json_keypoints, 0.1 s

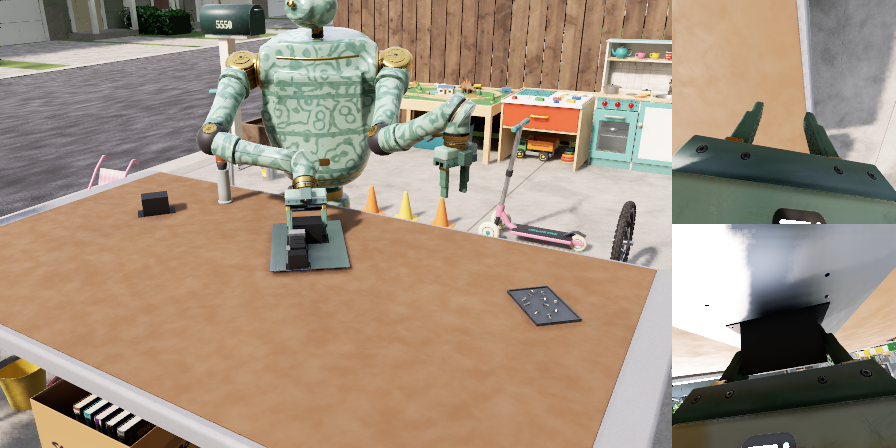R 584 -8 31, 70 8 -71, -11 99 0, 77. L 541 377 131, 0 0 -100, -60 80 0, 56. Base. Camera 2100 152 662, -93 -5 -37, -4 100 -3
{"right": {"points": [500.6, -17.8, 116.4, 589.6, -56.4, 30.7, 578.4, 39.9, 30.6]}, "left": {"points": [540.7, 377.7, 251.0, 517.9, 407.8, 130.9, 563.7, 346.7, 131.1]}, "base": [0.0, 0.0, 0.000]}

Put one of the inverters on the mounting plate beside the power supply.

{"right": {"points": [499.8, -18.0, 111.7, 588.2, -51.2, 26.0, 578.2, 34.7, 26.0]}, "left": {"points": [540.5, 377.5, 251.2, 517.7, 407.7, 131.1, 563.5, 346.5, 131.3]}, "base": [0.1, 0.0, 0.001]}
